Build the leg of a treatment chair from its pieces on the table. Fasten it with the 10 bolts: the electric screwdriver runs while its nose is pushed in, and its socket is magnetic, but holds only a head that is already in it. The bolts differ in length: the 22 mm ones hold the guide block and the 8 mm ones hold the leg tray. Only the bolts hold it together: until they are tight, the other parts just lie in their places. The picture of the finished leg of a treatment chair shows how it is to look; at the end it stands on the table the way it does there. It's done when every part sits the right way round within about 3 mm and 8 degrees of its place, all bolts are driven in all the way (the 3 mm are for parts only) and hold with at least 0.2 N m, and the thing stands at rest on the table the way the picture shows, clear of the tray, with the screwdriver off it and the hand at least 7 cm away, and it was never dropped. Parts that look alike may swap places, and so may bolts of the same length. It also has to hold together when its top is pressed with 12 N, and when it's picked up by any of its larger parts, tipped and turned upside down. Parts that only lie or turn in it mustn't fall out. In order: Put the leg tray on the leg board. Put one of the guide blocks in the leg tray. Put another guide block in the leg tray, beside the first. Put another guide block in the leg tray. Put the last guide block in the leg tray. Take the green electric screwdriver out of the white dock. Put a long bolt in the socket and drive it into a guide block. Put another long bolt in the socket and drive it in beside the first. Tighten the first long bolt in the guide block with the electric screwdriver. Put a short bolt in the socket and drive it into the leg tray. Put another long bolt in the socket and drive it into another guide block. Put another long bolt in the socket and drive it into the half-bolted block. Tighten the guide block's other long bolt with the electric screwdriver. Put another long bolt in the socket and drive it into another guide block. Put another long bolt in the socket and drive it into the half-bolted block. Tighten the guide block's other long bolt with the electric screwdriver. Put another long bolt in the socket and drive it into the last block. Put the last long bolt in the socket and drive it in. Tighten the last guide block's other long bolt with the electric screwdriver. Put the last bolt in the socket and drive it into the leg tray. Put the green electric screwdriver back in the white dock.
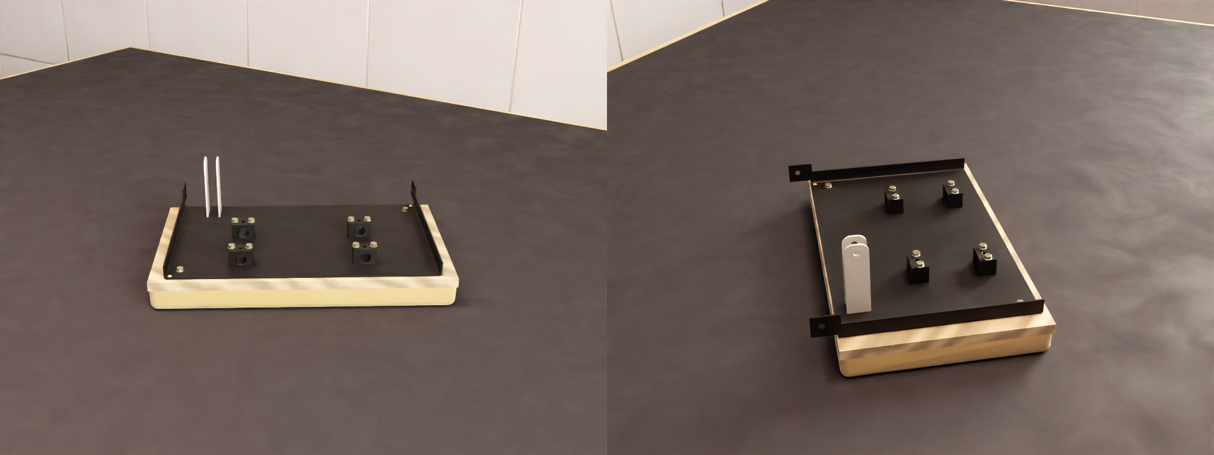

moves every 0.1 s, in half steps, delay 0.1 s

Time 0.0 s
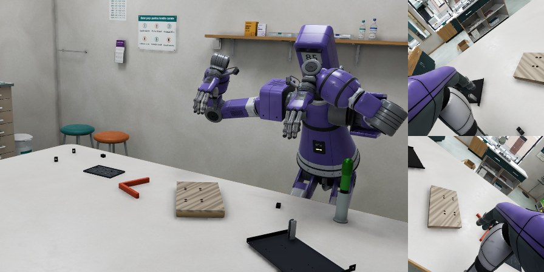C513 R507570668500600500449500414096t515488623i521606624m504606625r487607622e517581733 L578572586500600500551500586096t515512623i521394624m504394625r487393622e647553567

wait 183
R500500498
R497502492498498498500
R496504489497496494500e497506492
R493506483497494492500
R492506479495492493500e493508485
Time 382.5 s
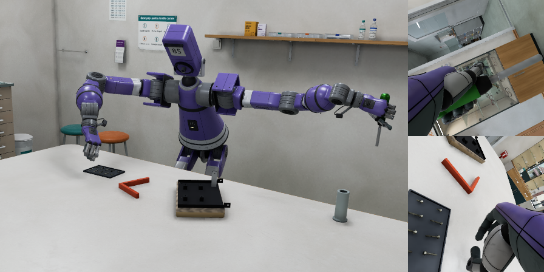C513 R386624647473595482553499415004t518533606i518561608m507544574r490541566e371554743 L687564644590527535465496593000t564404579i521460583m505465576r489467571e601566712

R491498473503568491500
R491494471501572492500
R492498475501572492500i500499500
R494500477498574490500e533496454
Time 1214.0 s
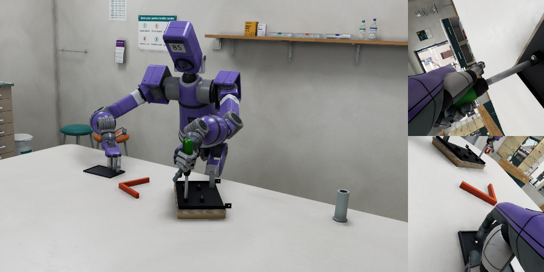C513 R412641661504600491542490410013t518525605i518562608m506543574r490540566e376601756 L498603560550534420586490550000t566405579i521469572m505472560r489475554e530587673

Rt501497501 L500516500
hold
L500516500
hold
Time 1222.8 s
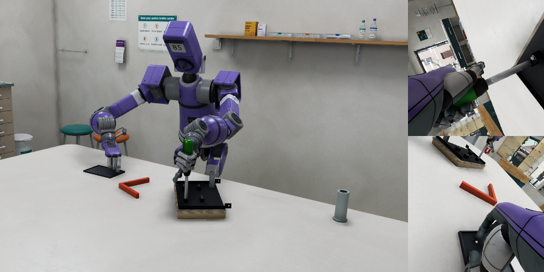C513 R412641661504600491542490410013t518524604i518562608m506543574r490540566e376601756 L498603560550535420586490550000t565405579i521469572m505472560r489475553e530587674

L500498500
L500496498
L500496498
hold
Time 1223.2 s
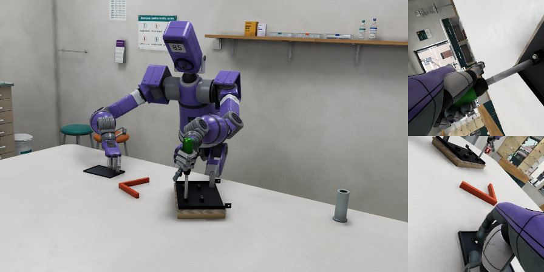C513 R412641661504600491542490410014t518524604i518562608m506543574r490540566e376601756 L498602560550534421586490550000t566405579i521469572m505472560r490475553e530586673

L500496498
hold
L500496500
L500496502
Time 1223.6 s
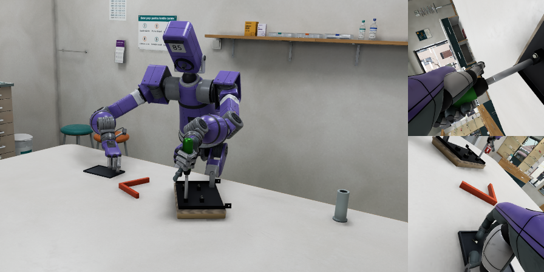C513 R412641660504600491542490410014t518524604i518562608m506543574r490540566e376601756 L498602560550534421586489550000t566405579i521469572m505472560r490475554e530586673

L498496502
hold
L498494498
L498492498
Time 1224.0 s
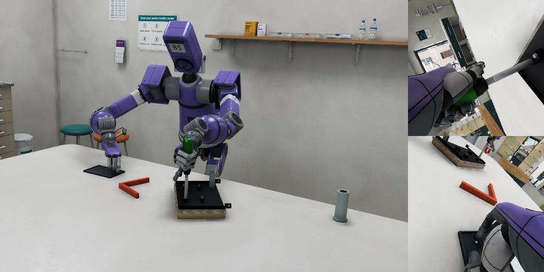C513 R412641660504600491542490410014t518524604i518562608m506543574r490540566e376601756 L498602560551533420586489550000t566405579i521469572m505472561r490475554e530587673

L500490500
hold
hold
hold
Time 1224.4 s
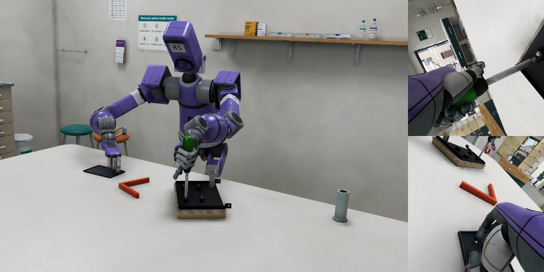C513 R412641660504600491542490410014t518524604i518562608m506543574r490540566e376601756 L498600560550534420586490550000t566405579i521469572m505472561r490475554e531586673

hold
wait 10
L498498500
L498494500
L498486500
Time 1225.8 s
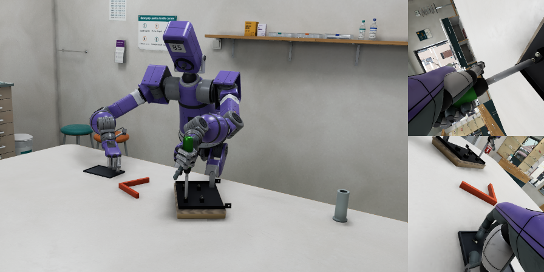C513 R412641660504600491542490410014t518524604i518562608m506543574r490540566e376601756 L498600560550534420586489550000t566405579i521469572m505472561r490475554e530586673

L498480500
L500474498
L500468498
L500460500
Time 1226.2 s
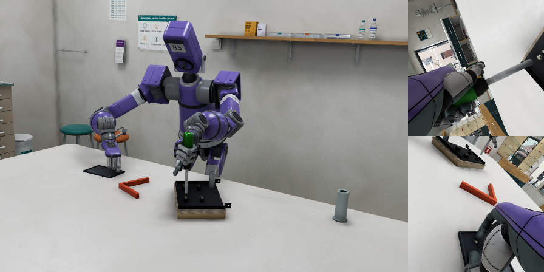C513 R412641660504600491542490410014t518524604i518562608m506543574r490540566e376601756 L498595560550534420586489550000t566405579i521469572m505472561r490475554e531584673

L500452500
L500452500
L498454500
L498466502
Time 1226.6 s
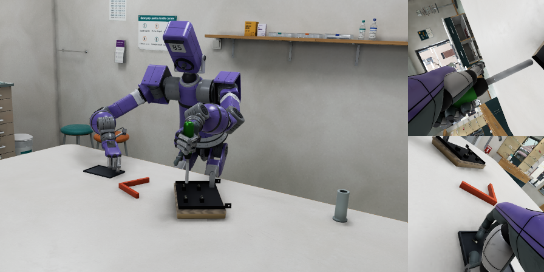C513 R412641660504600491542490410014t518524604i518562608m506543574r490540566e376601756 L498586560550534420586489550000t566405579i521469572m505472561r490475554e531580672

L498476502
hold
hold
hold
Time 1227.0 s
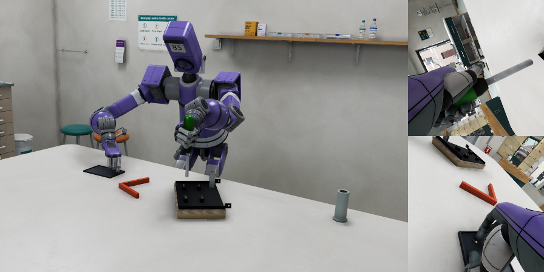C513 R412641660504600491542490410014t518524604i518562608m506543574r490540566e376601756 L498583560550534420586489550000t566405579i521469572m505472561r490475554e531578671

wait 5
R498512502t499496502i500498499
R498506502t499504502i500498500
R498500502t499509502
R498484498t500508501
R498466490t500499499i501497498m500501499r500500499
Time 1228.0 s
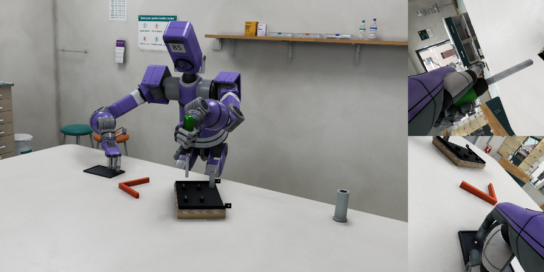C513 R412640661504600491542491410006t517531607i518561608m506543574r490540566e376601756 L498583560550534420586489550000t566405579i521469572m505472561r490475554e531579671

R498460486t500500498i501495497m500500497r500500497 L500498500
R498470490t500502498i501494497m500500497
R499484494m500500497r500500497
Rm500500497r500500497
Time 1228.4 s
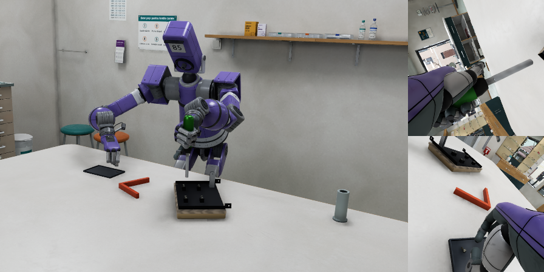C513 R411633658504599491542490410002t517532604i519555605m507543571r490540563e375599754 L498583560550534420586489550000t566405579i521469572m505472561r490475554e531578671

Rt500499502i499506503m500500502r500500503
Rt500501502i499506503m500500505
Rr500500504
hold
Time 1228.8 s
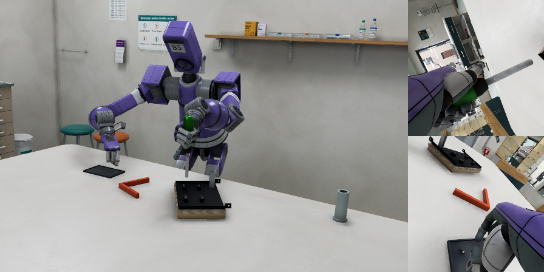C513 R411633658504599491542490410003t517533606i518560608m507543574r490540566e375599754 L498583560550534420586489550000t566405579i521469572m505472561r490475554e531578671

hold
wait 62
R502502502502508500500t500505500i500495500
R507510505504524501500
R515518508507536503500i501495500
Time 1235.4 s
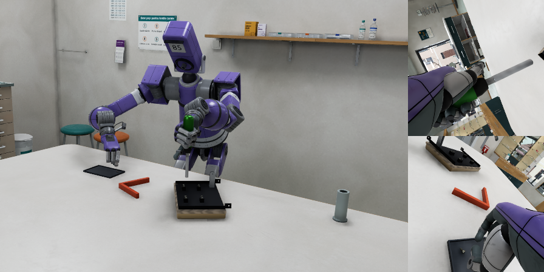C513 R411634659504600492538491408000t517536606i518558608m507543575r490540566e375599754 L498583560550534420586489550000t566405579i521469572m505472561r490475554e531578671

R520524511507542503500i501495500
R520522509504536501500t500501500i501495500
R513520506502520500500t500501500
R507514503t500503500
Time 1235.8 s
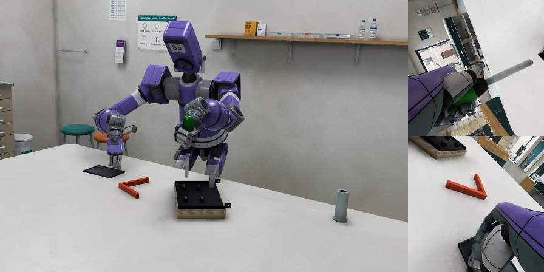C513 R415639660501600495512495401000t517539606i519552608m507543575r490540566e379604754 L498583560550534420586489550000t566405579i521469572m505472561r490475554e531578671

Rt500504500
Rt500501499i500498498
Rt501503498i501496497m500500498r500500499
Rt501505497i501493496m500500497r500500497
Rt501506496m500500497
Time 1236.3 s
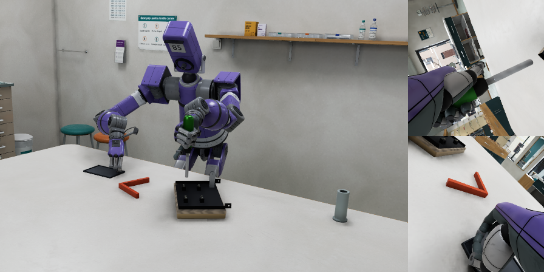C513 R416640661501600495512495401000t518540606i520551607m507543573r490540565e379604754 L498583560550534420586489550000t566405579i521469572m505472561r490475554e531578671

Rt501506497m500500497r500500497
Rm500500497r500500497
R500500500m500500497r500500497
R500502500m500500497r500500497
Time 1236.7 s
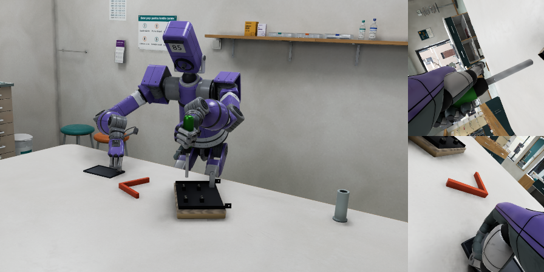C513 R416640661501600495512495401000t517540606i519550608m507543569r490540561e379604754 L498583560550534420586489550000t566405579i521469572m505472561r490475554e531578671

R500504500m500500497r500501497
R500506500m500500497r500501497
R500506500m500500497
R498506500m500500497r500501498
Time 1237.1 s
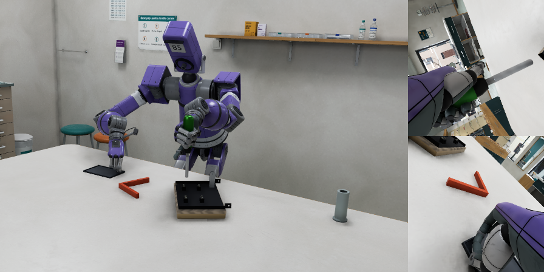C513 R416641661501600495512495401000t517540606i519550608m507544565r490541557e379604754 L498583560550534420586489550000t566405579i521469572m505472561r490475554e531578671

R494506501m500501498
R492506499r500501499
R490508500r500501500
R490506500
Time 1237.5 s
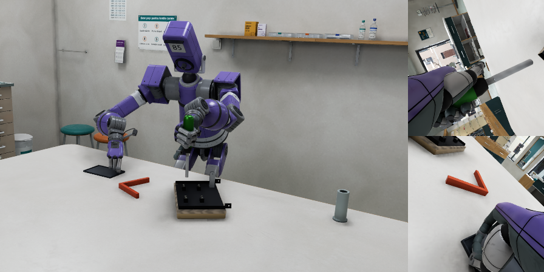C513 R414641660501600495513495401000t518540606i519550607m507544563r490543556e379604754 L498583560550534420586489550000t566405579i521469572m505472561r490475554e531578671

R488504500
R486504498
R486498498
R486500498
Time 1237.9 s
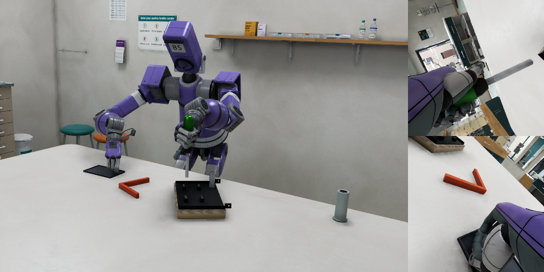C513 R412641660501600495512495401000t518540606i519550608m507545563r490543556e378604755 L498583560550534420586489550000t566405579i521469572m505472561r490475554e531578671

R487506498
R492504499
R494504501
hold
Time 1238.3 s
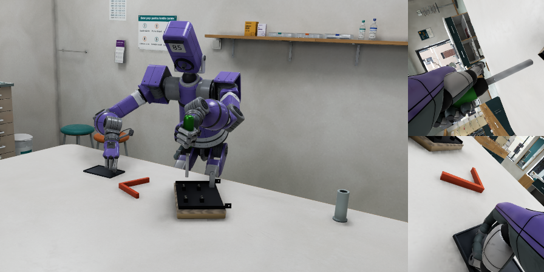C513 R410642660501600495512495401000t518540606i519550607m507545563r490543556e378603755 L498583560550534420586489550000t566405579i521469572m505472561r490475554e531578671

hold
hold
Re521532503
hold
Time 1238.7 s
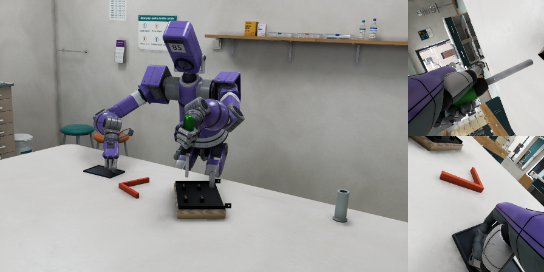C513 R410642660501600495512495401000t518540606i519550607m507545563r490543556e379605755 L498583560550534420586489550000t566405579i521469572m505472561r490475554e531579671

hold
hold
Rt501505497i501496497
Rt500501499i500501499m499499504r500499503
Rt500495500i499507500m499500506r500498508
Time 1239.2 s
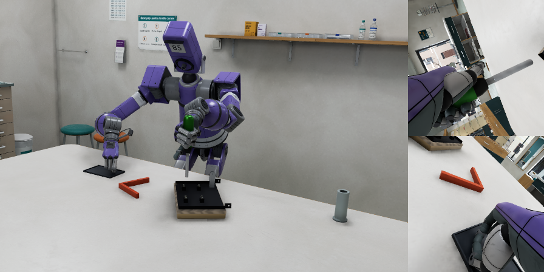C513 R410642660501600495512495401000t518540606i519551607m507544564r490543557e380607755 L498583560550534420586489550000t566405579i521469572m505472561r490475554e531579671

Rt500493501i499510501m500499510r500499507
Ri499508501r500499506
Rt500494502i499506501
Rt500494502r500499502
